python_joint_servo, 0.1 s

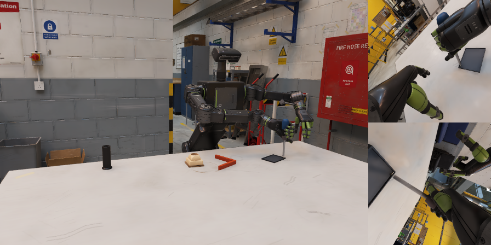R joints 74 11 -89 92 5 -51 -1, 599 107 132, 93 -13 -35, 12 99 -4, 0, tips 64 96 79, 21 45 87, 5 39 82, -11 37 77, -29 44 74. L joints 73 66 -69 113 66 -66 33, 500 268 122, 0 0 -100, -97 26 1, 96, tips 15 11 123, 23 -104 125, 6 -104 125, -10 -40 66, -21 -40 60. Torso joints 323. Base. Camera 1670 -855 468, -92 33 -19, 34 94 1
right.servo_j([1.295, 0.192, -1.561, 1.602, 0.091, -0.891, -0.020])
right.gripper.move(0.000)
right.move_thumb(0.064, 0.096, 0.079)
right.move_index(0.021, 0.045, 0.087)
right.move_middle(0.005, 0.039, 0.082)
right.move_ring(-0.011, 0.037, 0.077)
right.move_little(-0.029, 0.044, 0.074)
left.servo_j([1.266, 1.145, -1.200, 1.964, 1.152, -1.149, 0.579])
left.gripper.move(0.096)
left.move_thumb(0.015, 0.011, 0.123)
left.move_index(0.023, -0.104, 0.125)
left.move_middle(0.006, -0.104, 0.125)
left.move_ring(-0.010, -0.040, 0.066)
left.move_little(-0.021, -0.040, 0.060)
torso.move(0.323)
base.move(0.000, 0.000, 0.000)

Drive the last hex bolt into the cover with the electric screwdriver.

right.servo_j([1.257, 0.207, -1.503, 1.603, 0.112, -0.948, 0.051])
right.move_thumb(0.063, 0.096, 0.080)
right.move_index(0.021, 0.043, 0.082)
right.move_middle(0.005, 0.040, 0.076)
right.move_ring(-0.012, 0.037, 0.071)
right.move_little(-0.029, 0.044, 0.072)
left.move_index(0.024, -0.104, 0.125)
left.move_middle(0.006, -0.105, 0.125)
